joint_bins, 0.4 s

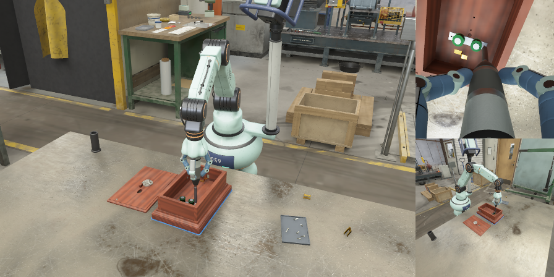R joints -9 24 80 -1 65 -65, 529 90 187, -2 1 -100, 26 96 0, 29, tips 0 -23 144, 21 14 145, -17 9 143. Torso joints 180. Base. Camera 1561 565 907, -82 -34 -45, -39 92 2

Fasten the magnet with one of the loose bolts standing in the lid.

128 129 129 128 127 128 25 128 128 128 128 128 128 128 128 128 128 128 128 128
